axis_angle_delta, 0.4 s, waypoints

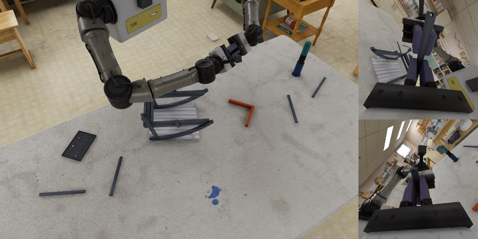R 535 93 368, -1 100 0, 71 0 -71, 11. L 499 111 332, 0 -100 1, -71 1 71, 11. Base. Camera 1050 -713 1064, -46 44 -77, 71 71 -2

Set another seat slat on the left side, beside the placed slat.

right position: 0.0 0.0 0.0; rotation: -0.38 -0.82 -0.43 0.2; gripper: 0.0
left position: 0.0 0.0 0.0; rotation: -0.57 -0.74 -0.36 0.1; gripper: 3.4
